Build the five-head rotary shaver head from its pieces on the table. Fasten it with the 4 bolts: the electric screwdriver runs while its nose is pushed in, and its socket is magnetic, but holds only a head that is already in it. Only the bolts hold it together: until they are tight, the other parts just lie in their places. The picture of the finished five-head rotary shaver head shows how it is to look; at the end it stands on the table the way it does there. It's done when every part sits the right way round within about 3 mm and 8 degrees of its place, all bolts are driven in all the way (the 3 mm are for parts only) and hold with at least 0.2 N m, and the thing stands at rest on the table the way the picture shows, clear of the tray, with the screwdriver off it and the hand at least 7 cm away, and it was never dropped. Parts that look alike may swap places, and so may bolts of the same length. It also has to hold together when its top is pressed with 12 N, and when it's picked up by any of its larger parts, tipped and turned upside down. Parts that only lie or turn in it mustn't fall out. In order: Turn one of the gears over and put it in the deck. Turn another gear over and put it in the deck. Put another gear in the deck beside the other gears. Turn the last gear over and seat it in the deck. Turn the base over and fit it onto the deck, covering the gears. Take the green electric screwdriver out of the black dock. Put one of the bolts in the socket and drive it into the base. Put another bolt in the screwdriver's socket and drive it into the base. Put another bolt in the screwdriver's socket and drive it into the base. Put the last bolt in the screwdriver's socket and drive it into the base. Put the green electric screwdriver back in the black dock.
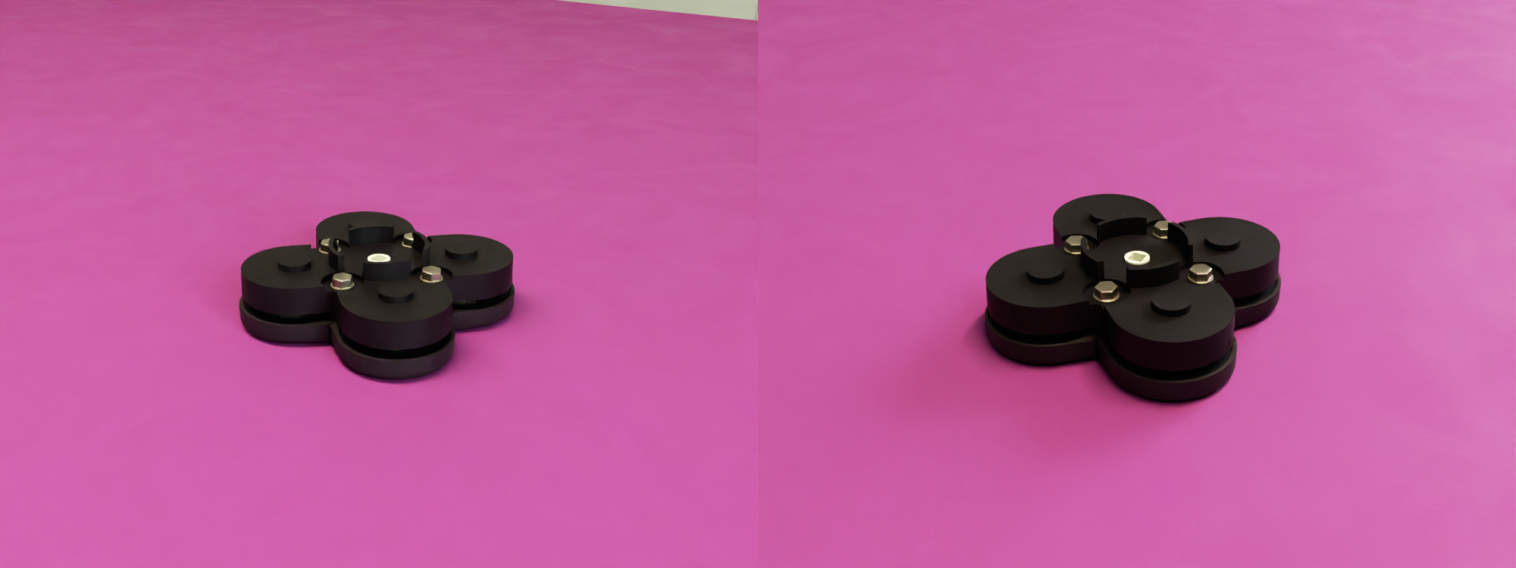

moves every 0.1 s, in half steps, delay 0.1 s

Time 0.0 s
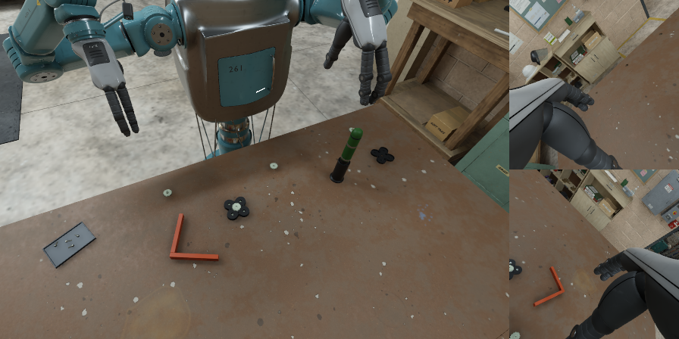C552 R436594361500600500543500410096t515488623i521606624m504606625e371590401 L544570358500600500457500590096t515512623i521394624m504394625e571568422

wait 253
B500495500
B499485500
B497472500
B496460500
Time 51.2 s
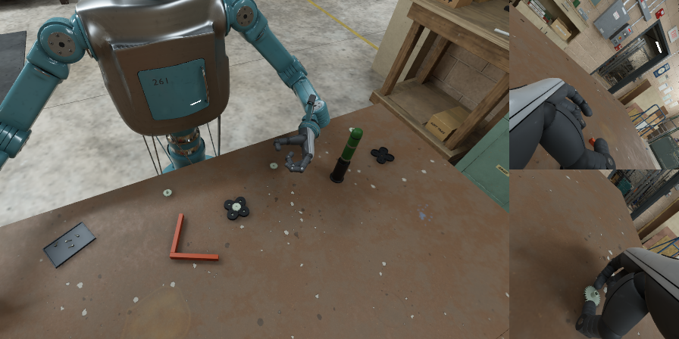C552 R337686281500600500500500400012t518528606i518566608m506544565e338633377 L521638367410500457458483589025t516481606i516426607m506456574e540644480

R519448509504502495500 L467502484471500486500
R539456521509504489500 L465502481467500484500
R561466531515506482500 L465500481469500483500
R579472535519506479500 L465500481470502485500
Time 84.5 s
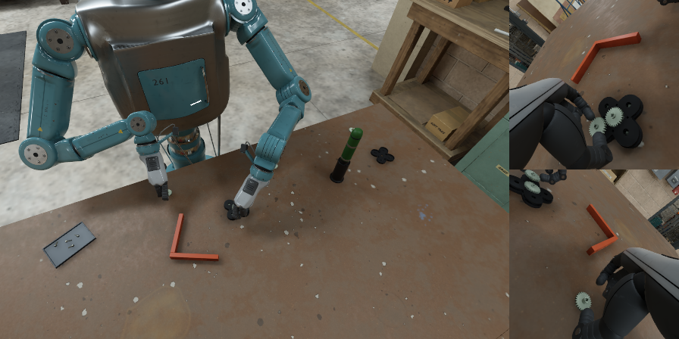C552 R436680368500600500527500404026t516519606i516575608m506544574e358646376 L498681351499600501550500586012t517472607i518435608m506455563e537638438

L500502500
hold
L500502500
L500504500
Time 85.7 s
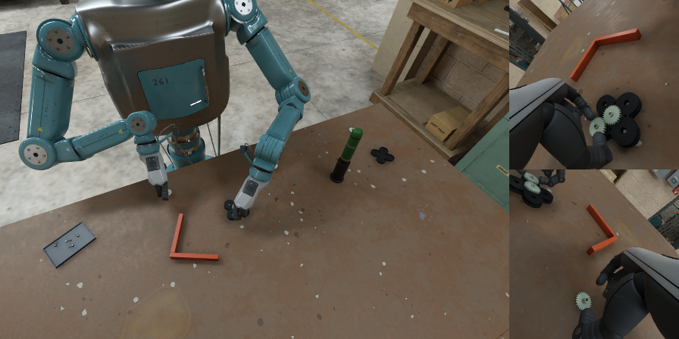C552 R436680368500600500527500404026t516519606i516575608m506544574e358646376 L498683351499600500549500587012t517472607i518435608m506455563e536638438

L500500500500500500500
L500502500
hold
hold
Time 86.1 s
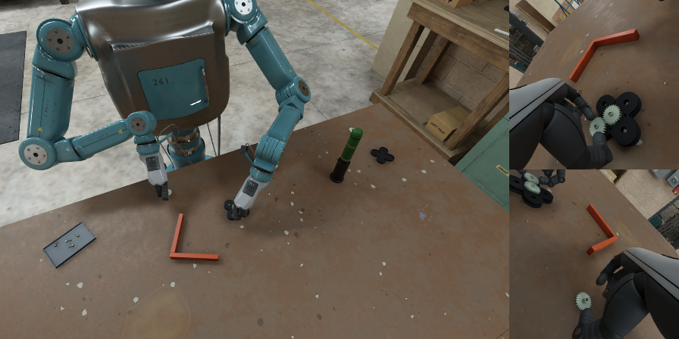C552 R436680368500600500527500404026t516519606i516575608m506544574e358646376 L498683351499600500551500586012t517472607i518435608m506455563e537638438

hold
Le482518503
hold
hold
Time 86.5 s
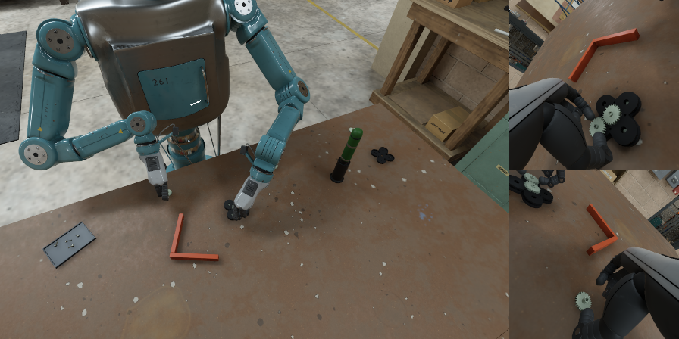C552 R436680368500600500527500404026t516519606i516575608m506544574e358646376 L498683351499600500551500586012t517472607i518435608m506455563e535640438

L502498499500498500500
hold
L500500500
hold
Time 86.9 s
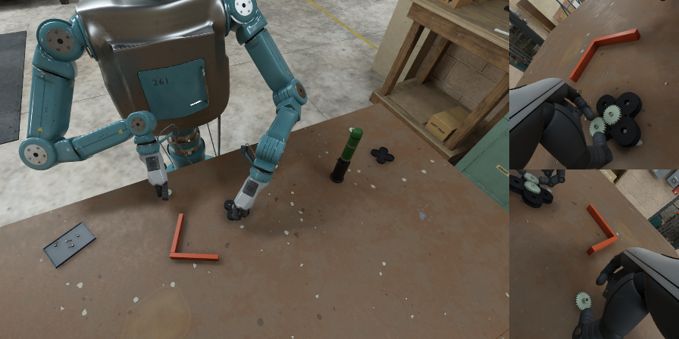C552 R436680368500600500527500404026t516519606i516575608m506544574e358646376 L498683351499600501550500587012t517472607i518435608m506455563e534641439

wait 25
Li501505498
Lt500498499i500502499
L500502500t500501500i500499500
L500496500
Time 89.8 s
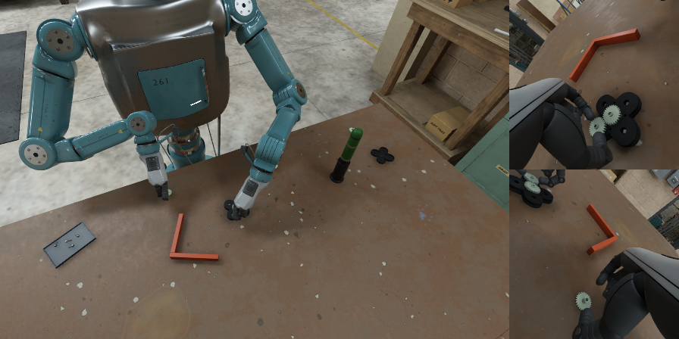C552 R436680368500600500527500404026t516519606i516575608m506544574e358646376 L498683351499600500550500587012t517472607i518435608m506455563e534641439

L500484500
L502472499t500503500i500497500m500501503
L500466500t499505500i499494500m500501507
L500460500i499495500m500502507
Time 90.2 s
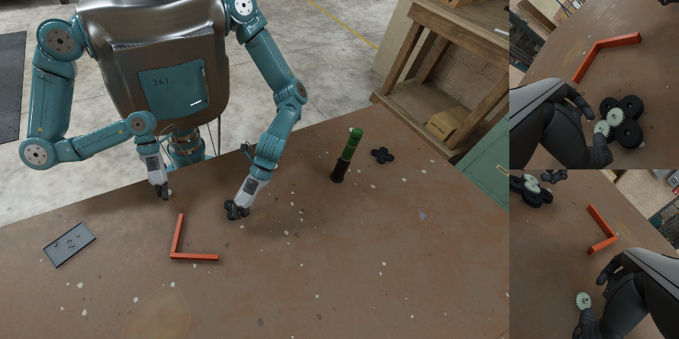C552 R436680368500600500527500404026t516519606i516575608m506544574e358646376 L498680351499600500550500587014t517474607i518433608m506456563e535640438

L501456502m500500506
L500468500m500500505
hold
hold
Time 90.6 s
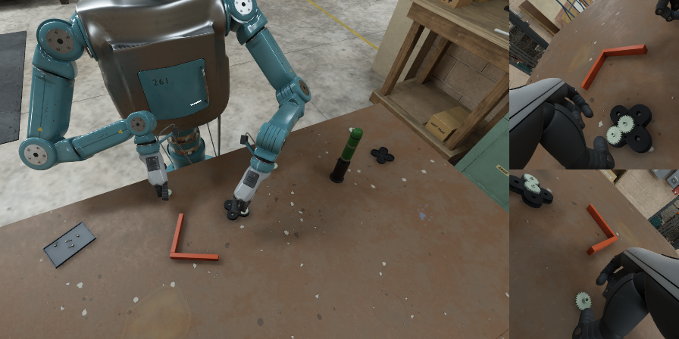C552 R436680368500600500527500404026t516519606i516575608m506544574e358646376 L498672351499600500550500587020t516478607i517428608m506457572e537637437

L500500500
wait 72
R500502500t500502500i500498500
R499516498i500498499
R498530497t500503500i500497499m500500497
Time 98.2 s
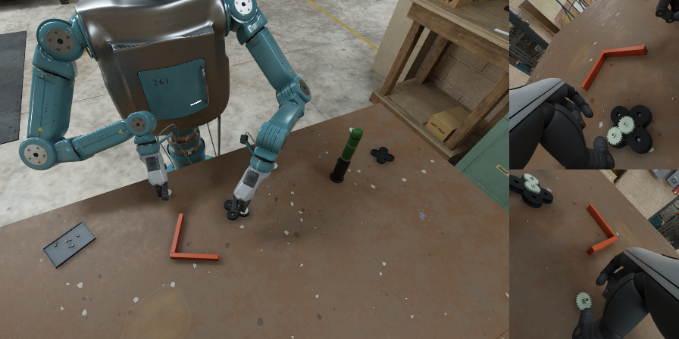C552 R436680368500600500527500404025t516519606i516575608m506544574e358646376 L498671351499600500550500587020t516478607i517428608m506457574e537637437

R498530497t500503499i500497499
R499524498i500498500m500500497
R500514500t500502500i500498500m500500497
Rt500502500i500497500m500500497
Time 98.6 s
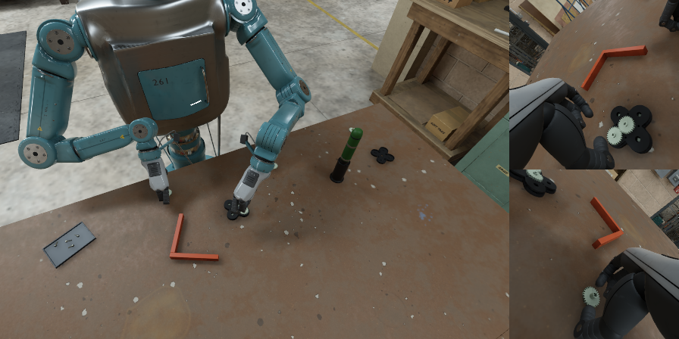C552 R435687367500600500527500404020t516523606i517571607m506544571e356646378 L498671351499600500550500587020t516478607i517428608m506457574e537637437

Rt500502500m500500497
Rt500503500i500498500m500500497
Ri500498500m500500497
Rt501502500i500498500m500501498
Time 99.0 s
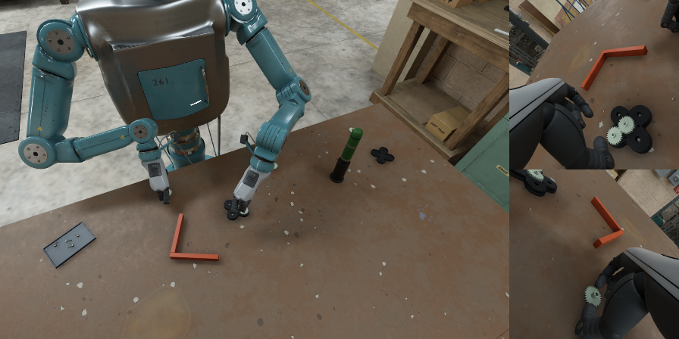C552 R435687368500600500527500404016t516525606i517568607m506544567e356646378 L498671351499600500550500587020t516478607i517428608m506457574e537637437

Rt501502500i500498500m500501498
Rt501502500i501498500
Rt500503499i500497499
hold
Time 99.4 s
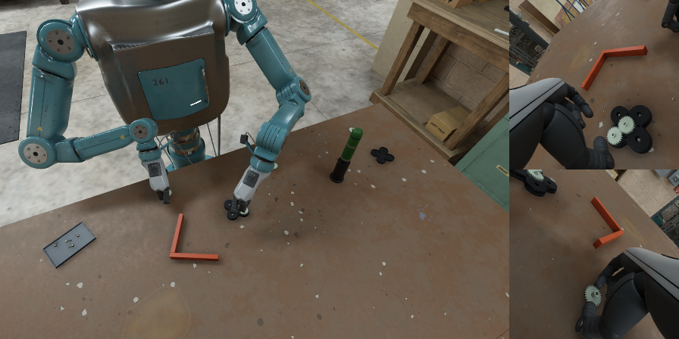C552 R435687368500600500527500404013t517527606i518567607m506545564e356646378 L498671351499600500550500587020t516478607i517428608m506457574e537637437

hold
R500498500
Rt500503500i500497500
R500498500
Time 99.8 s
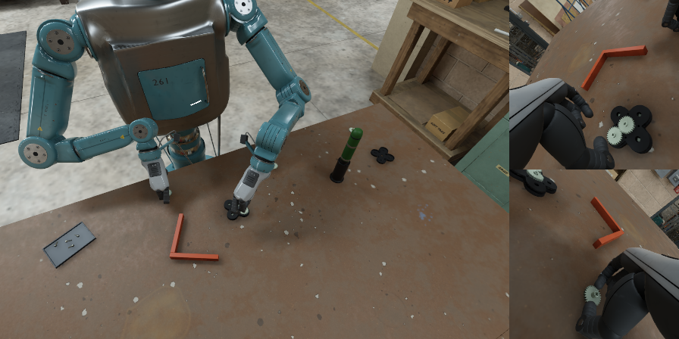C552 R435686368500600500527500404013t517528606i517566607m506545564e356646378 L498671351499600500550500587020t516478607i517428608m506457574e537637437

R500496500
Rt501504499
Ri501497499
hold
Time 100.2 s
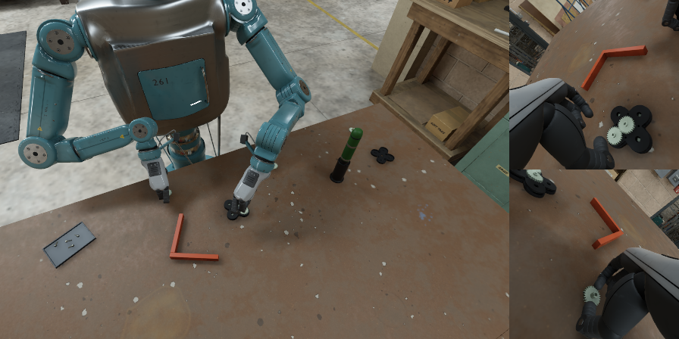C552 R435686368500600500527500404012t517528607i517566607m506545564e356646378 L498671351499600500550500587020t516478607i517428608m506457574e537637437

hold
hold
Re501568626
hold
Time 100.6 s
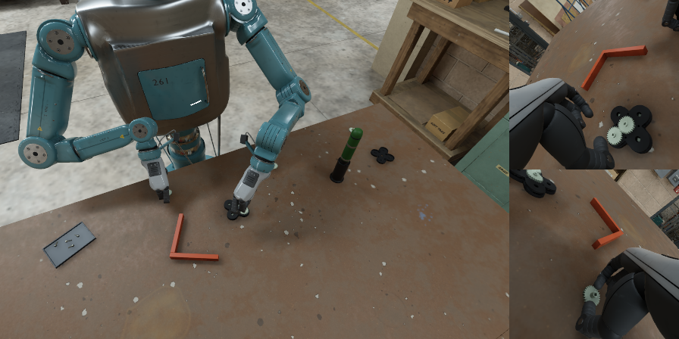C552 R436685367501600500527500404012t518528607i518566607m506545564e356646378 L498671351499600500550500587020t516478607i517428608m506457574e537637437

hold
hold
hold
hold
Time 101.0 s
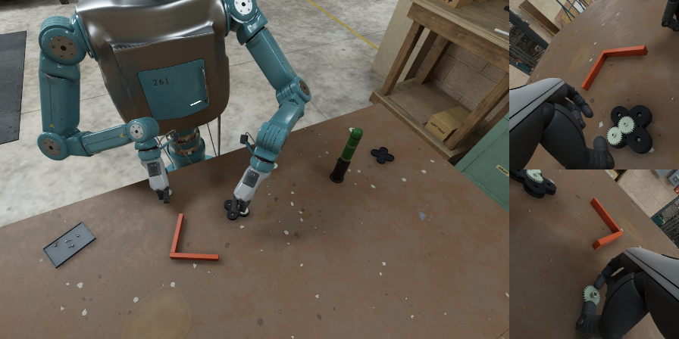C552 R435686367500600500527500404012t518528607i518566607m506545564e357655394 L498671351499600501550500587020t516478607i517428608m506457574e537637437

hold
hold
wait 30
R500488500 L500494500498500504500
R500462497 L501480502494500516500
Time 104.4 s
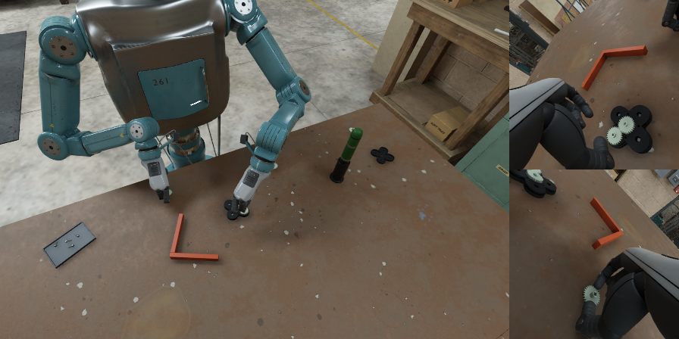C552 R435686368500600500527500404012t518528607i518566607m506545564e357655394 L498671351499600500550500587020t516478607i517428608m506457574e537637437

R505446494502502496500 L503472505491498526500
R515448490508502487500 L503472505489496530500
R520458486514504478500 L502474503487496534500i500499500
R525468483518504473500 L501476504488496535500
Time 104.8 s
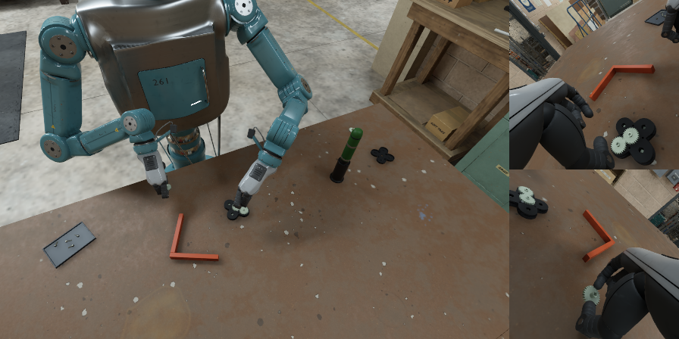C552 R437675366507600504526502403012t518528607i518566607m506545564e359655392 L498666352480598493547515587020t516478607i517428608m506457574e538638441

R526472482519504472500e497496492 L502478503487496534500
R526474482520504469500 L501478504487496534500
R525472480520504469500 L501478504487496534500t500501500
R525472480520506469500 L502478503487496534500
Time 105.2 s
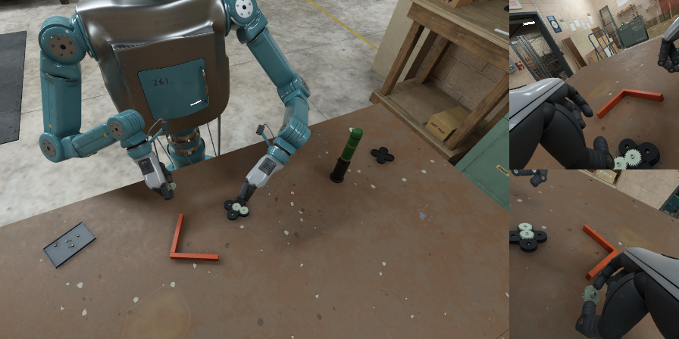C552 R444669363529594517524510403012t518528607i518566607m506545564e359654390 L497660352457589484538534586021t516478607i517428608m506457574e538642448

R527472479520506469500 L503478505487498534500
R527472479520504469500 L502478506488498535500
R528470480518504470500 L501480504488496535500i500499500
R526472482518506470500 L500480503487496534500
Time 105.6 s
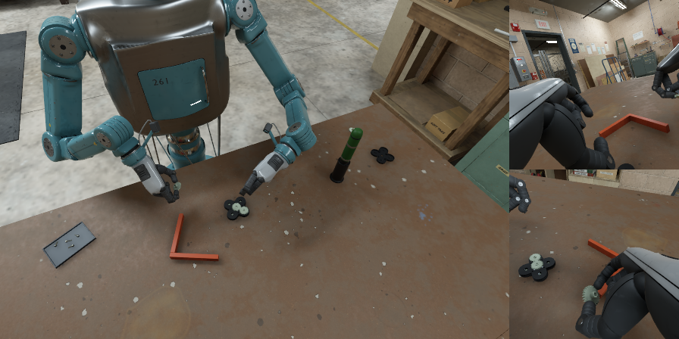C552 R450662358549582529524519405012t518528607i518566607m506545564e360654391 L497655353436573475525550583022t516479607i517427608m506457574e536646453

R527472483520506469500 L499480506489496532500
R526474482521504471500 L498480504489496532500
R528474480521504471500 L500480503487496534500t500501500
R528474480520506469500 L500480503487496534500
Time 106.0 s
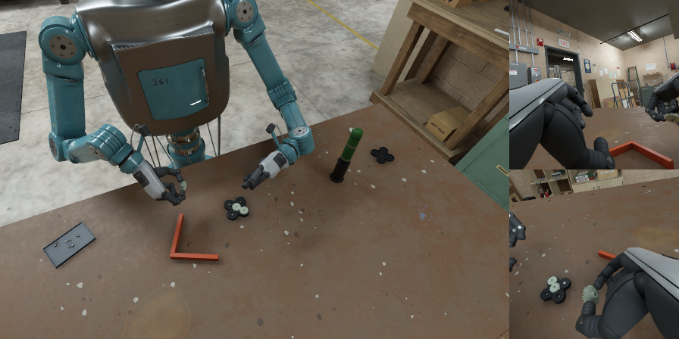C552 R457655355567564538526528408012t518528607i518566607m506545564e363656392 L496649354422553467509562578022t516479607i517427608m506457574e530651456

R529474482518506470500 L498482504488498535500
R528476480518506470500 L498482504488498535500
R529478479520506469500 L500480503487496534500i500499500
R530478484520504469500 L500480503487496534500
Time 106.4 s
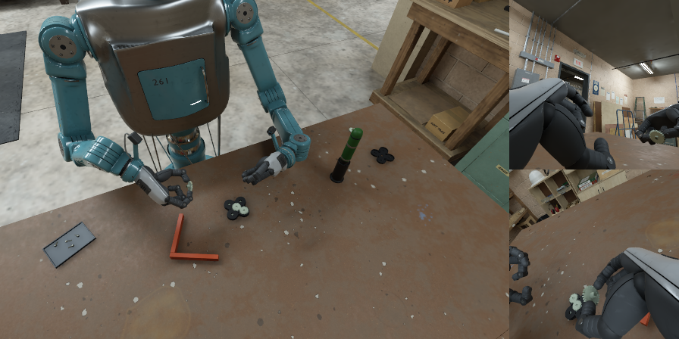C552 R463649351581541542529535411012t518528607i518566607m506545564e367657393 L496644354412528461490569572023t517480607i517427608m506457574e521656457

R531476485518504470500 L495482503487496534500e459514497
R530476484518506470500 L490484500489496532500e467510499
R532478483520506469500e525506507 L477488492491498526500
R534480486521504471500e516502498 L453492479495500513500
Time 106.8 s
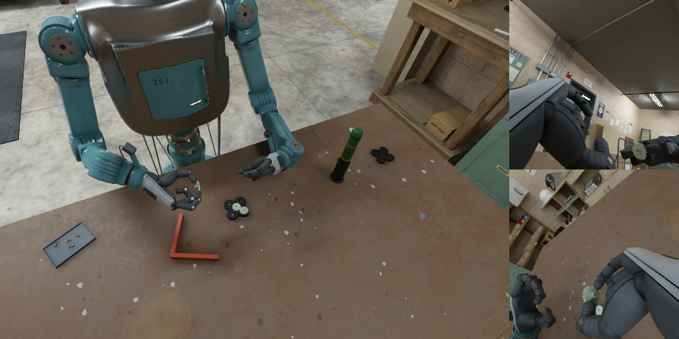C552 R470643347589516544535540415012t518528607i518566607m506545564e374659395 L495639354410503457471570566024t517480607i517426608m506457574e512659457

R544484496516504477500e522500497 L448496475
R561488513e526498492 L470498485
R559494522e521498488
R531498513
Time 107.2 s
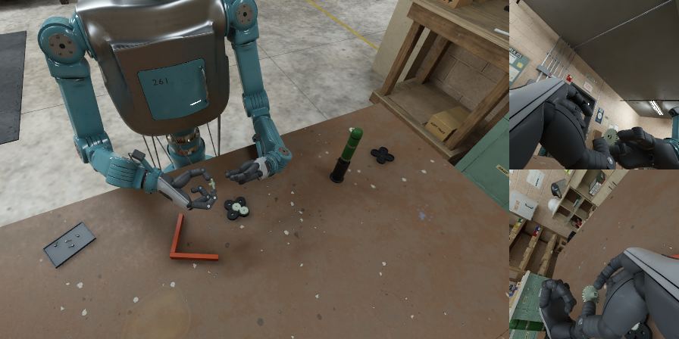C552 R481639348590500543539542418012t518528607i518566607m506545564e378659394 L487638350409499458469570564024t517480607i517426608m506457574e506660453

hold
R498500501
hold
hold
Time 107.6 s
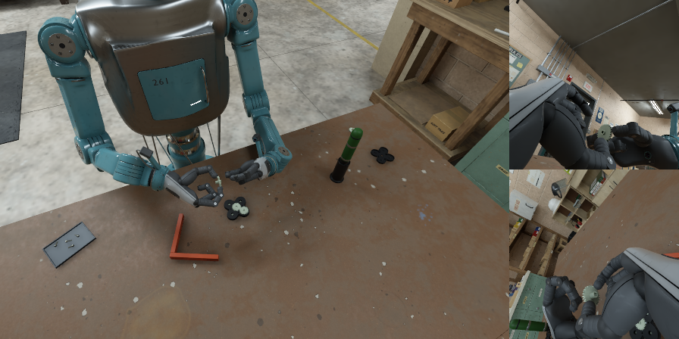C552 R483639349591500542538542418012t518528607i518566607m506545564e380659393 L487638351409499458469570565024t517480607i517426608m506457574e506660453

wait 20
L494500495502506499500i500501500
L481500484508516497500
L473502480509518496500t500498499i500501499
L475502486t500496499i500503499m500500499
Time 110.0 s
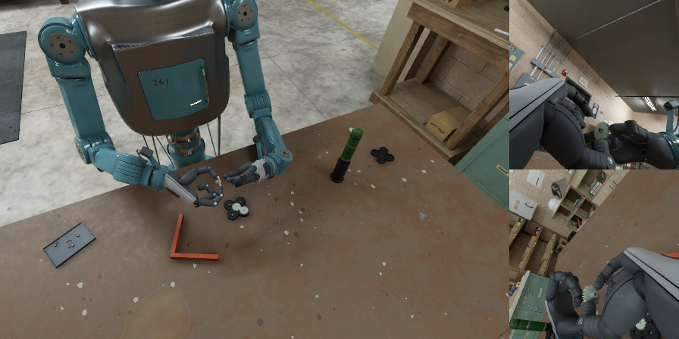C552 R483639349591500542538542418012t518528607i518566607m506545564e380659393 L484639349407501464475568569023t517480607i517426608m506457574e508659451

L483500493t500496499i500503499m500500497
L490500497t500497499i500503499
Lt500497500m500500497
Li500502500m500500497
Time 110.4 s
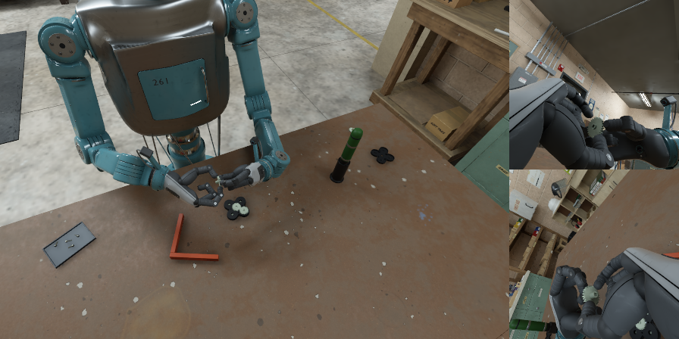C552 R483639349591500542538542418012t518528607i518566607m506545564e380659393 L481639347406503467477567570018t517476606i517429607m506457571e508658448

Lm500500497
Lt500498500i500502500m500500497
Li500502500m500500497
Lt501498500i500502500
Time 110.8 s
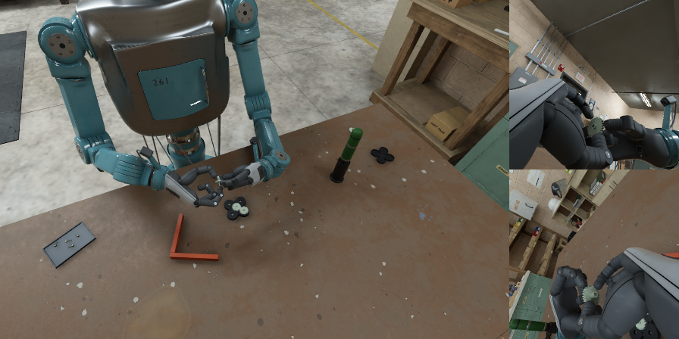C552 R483639349591500542538542418012t518528607i518566607m506545564e380659393 L481639347406503466477567570014t516473606i517432607m506457567e508658448

Lt501498499i500502500m500499498
Lt501498499i500502500
Li500502500
Lt500497500i500502500
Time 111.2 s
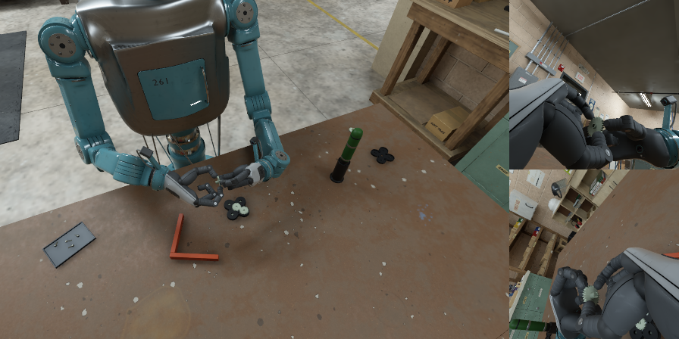C552 R483639349591500542538542418012t518528607i518566607m506545564e380659393 L481639347406503466477567570012t517472606i517433607m506456565e508658448

Li500503500
Li500503499
Lt500497499
Li501503499
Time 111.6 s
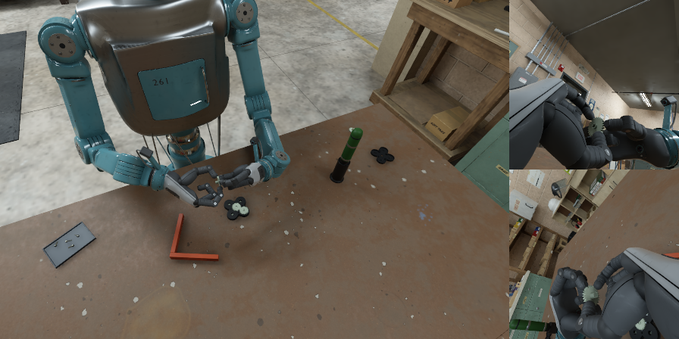C552 R483639349591500542538542418012t518528607i518565607m506545564e380659393 L481639347406503466477567570012t517472606i517434607m506456565e508658448

Lt500496499
Le446506486
hold
hold
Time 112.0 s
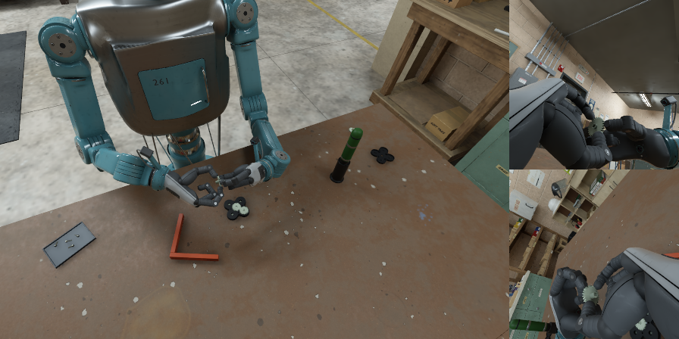C552 R483639349591500542538542418012t518528607i518565607m506545564e380659393 L481639347406502466476567570012t517472606i518434608m506456565e504659447

hold
hold
hold
hold
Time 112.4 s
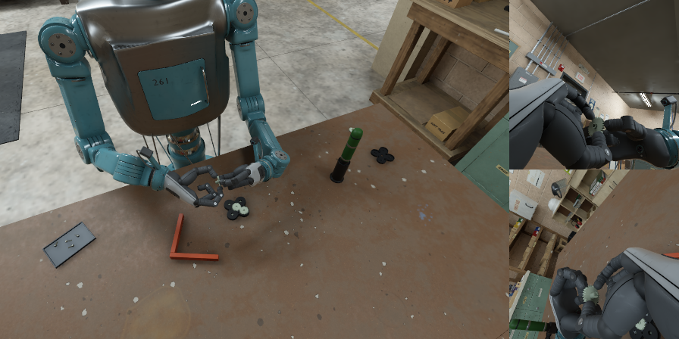C552 R483639349591500542538542418012t518528607i518565607m506545564e380659393 L481639347406503466477567570012t517472606i518434608m506456565e501659446

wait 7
Lt501497499
hold
Rt500504498
hold
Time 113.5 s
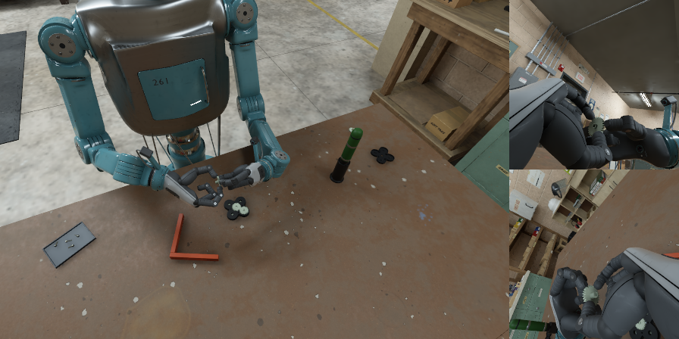C552 R483639349591500542538542418012t518528607i518565607m506545564e380659393 L481639347406503466477567570012t517472606i518434608m506456565e501659446

hold
hold
Rt500502500i500499500
Rt500499500i500501500
hold
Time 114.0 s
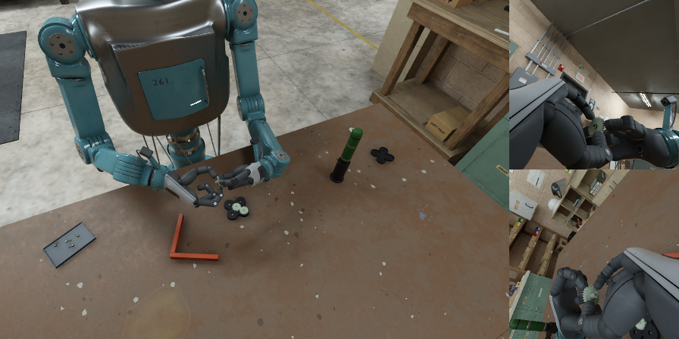C552 R483639349591500542538542418012t518528607i518566607m506545564e380659393 L481639347406503466477567570012t517472606i518434608m506456565e501659446

Rt500498500i500502500
Rt500497500i500503500
Rt500496500i500504500 Lt500496499i500504498
Rt499495500i499504500m500499504
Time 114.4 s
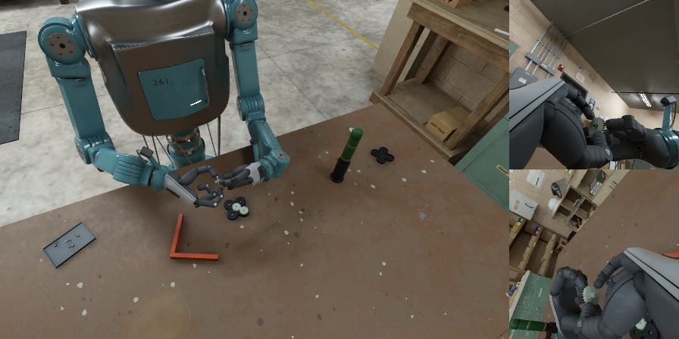C552 R483639349591500542538542418016t518525606i518568607m506545564e380659393 L481639347406503466477567570012t518472606i518434608m506456565e501659446

Ri499503500m500500506
Rm500500506
Rm500500505
Rm500499504
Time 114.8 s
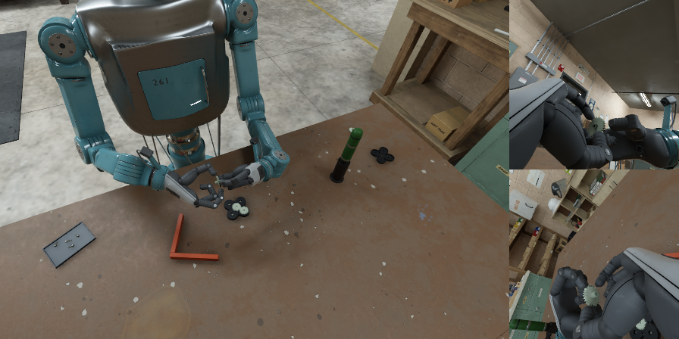C552 R483639349591500542538542418022t517521607i517572607m506544570e380659393 L481639347406503466477567570012t517472607i517434607m506456565e501659446

Ri500501500
R483500493t500499500m500500502 L512500504e513500505
R456500479 L532502511e532498511
R435498470i499502500 L535506512503500490500e553494516
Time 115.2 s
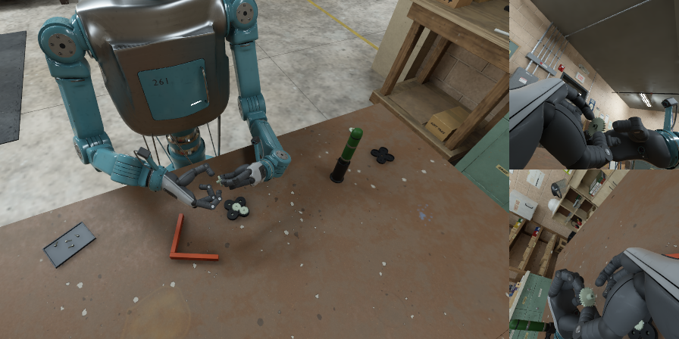C552 R482639348591500542538542418022t517521607i517573607m506543574e379659393 L482639348406502466477567570012t517472607i517434607m506456565e502659447

R428496467499500498500 L523510508507502478500
R425496467492500496500t500499500 L512514506510502469500
R423496466485500493500 L507518503511502463500
R423496466481498491500 L506518501511502463500e556480507
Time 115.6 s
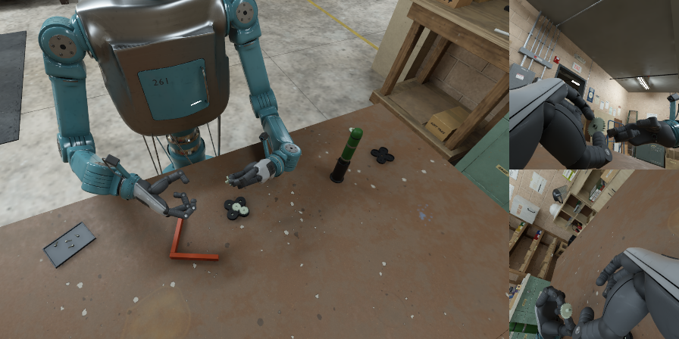C552 R465638341591500542539538416025t517520607i516574607m506544574e367657391 L487642350408521468489567574012t517472607i517434607m506456565e513657450

R424496465480498489500 L506518501511504463500
R423496464480500489500 L506518501511504463500
R421500465480500489500 L504520499511502463500
R442500473484500492500 L503518500511502463500
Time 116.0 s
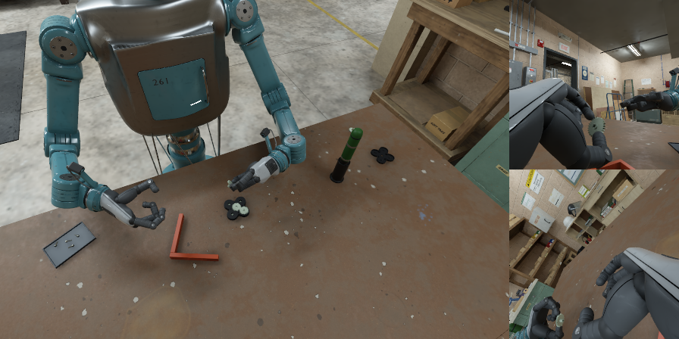C552 R448637333591500542541523412025t517519607i516575607m506544574e357654393 L489647350416547473509561579012t517472607i517434607m506456565e524653450

R475500488 L503520500512502465500
R496500498 L503520500512502465500
L502520499511502463500
L500520500511502463500
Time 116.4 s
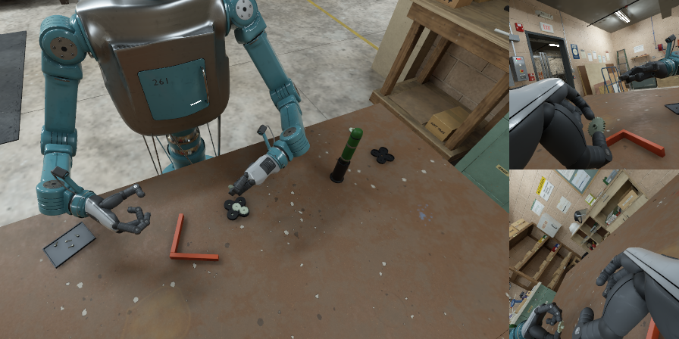C552 R443638331591500543542517411025t517519607i516575607m506544574e355654394 L490652350432570479525550583012t517472607i517434607m506456565e532647449

L501520502511502463500
L503522500511504463500
L500522500511504463500
L500522500511502463500
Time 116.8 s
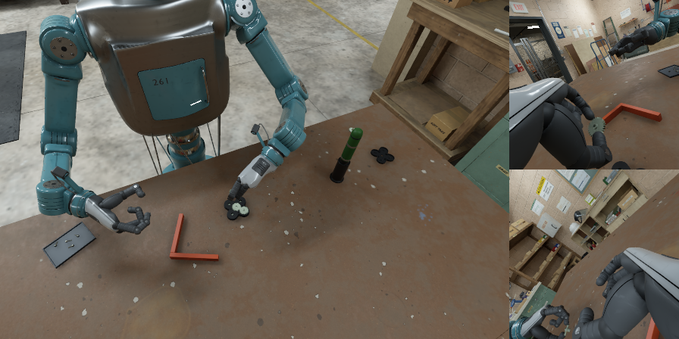C552 R443638331591500543542517411025t517519607i516575607m506544574e355654394 L490658350453587486539534586012t517472607i517434607m506456565e537642446

L501522502511502463500
L501524502511502463500
L500524500511502463500
L499524498512504465500
